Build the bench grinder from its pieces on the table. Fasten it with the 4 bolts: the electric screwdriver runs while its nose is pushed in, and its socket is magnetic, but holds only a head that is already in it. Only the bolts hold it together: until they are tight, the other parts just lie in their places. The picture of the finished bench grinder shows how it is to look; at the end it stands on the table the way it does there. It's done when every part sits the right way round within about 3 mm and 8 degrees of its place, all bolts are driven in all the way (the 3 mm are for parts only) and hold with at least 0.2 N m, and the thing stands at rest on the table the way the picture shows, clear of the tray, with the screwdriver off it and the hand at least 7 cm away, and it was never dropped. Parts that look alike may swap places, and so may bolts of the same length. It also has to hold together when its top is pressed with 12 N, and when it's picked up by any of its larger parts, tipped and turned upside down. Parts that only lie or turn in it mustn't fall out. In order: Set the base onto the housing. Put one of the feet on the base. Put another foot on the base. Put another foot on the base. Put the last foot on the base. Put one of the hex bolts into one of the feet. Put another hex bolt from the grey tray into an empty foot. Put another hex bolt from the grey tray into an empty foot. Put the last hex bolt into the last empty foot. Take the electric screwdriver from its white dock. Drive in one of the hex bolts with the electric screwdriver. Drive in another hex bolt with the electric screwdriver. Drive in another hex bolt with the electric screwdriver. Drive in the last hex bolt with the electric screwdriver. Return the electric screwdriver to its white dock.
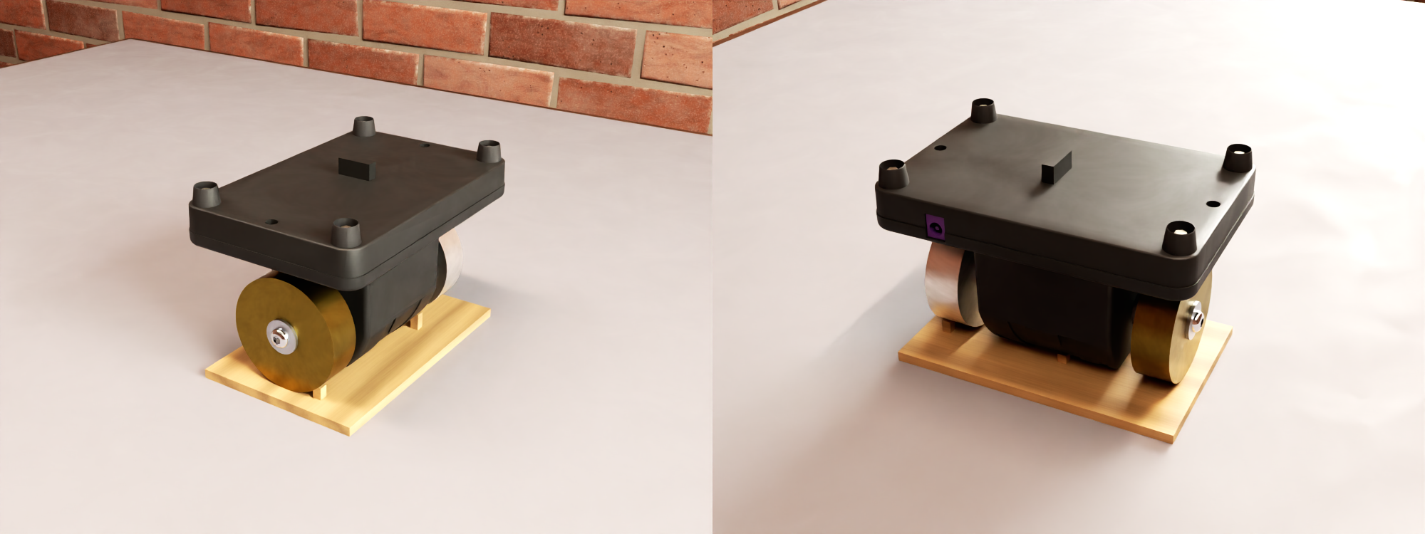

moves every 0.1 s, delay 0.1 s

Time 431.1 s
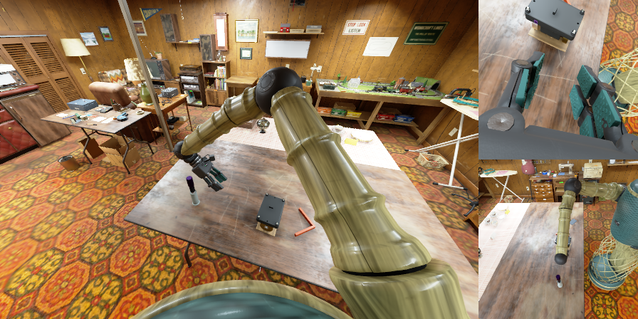C539 R472647386561578484475499403048e524531354

R453495521506498527500
R452497522506498527500
R452500522506498526500
R451502523506498524500
R453506520504499520500e500518507
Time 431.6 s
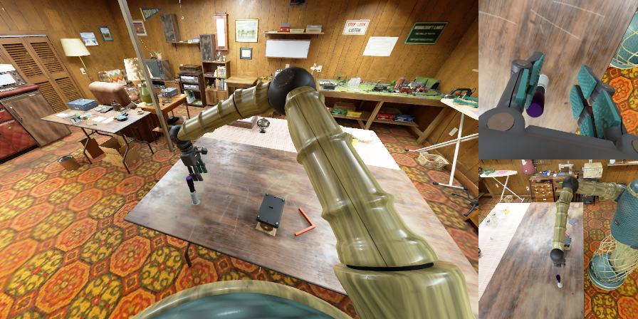C539 R443645399514599497480500402048e533534357

R460510519503499514500
R469512515502499508500
R482513509501500504500
R493510504
R499506501
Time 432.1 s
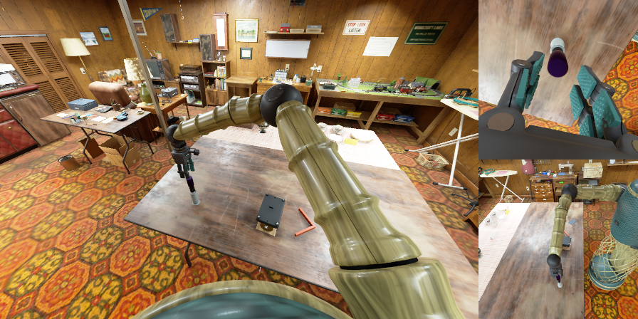C539 R429649405501600499481499402048e529542359

hold
hold
hold
R500500500
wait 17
R500501500
R500506500
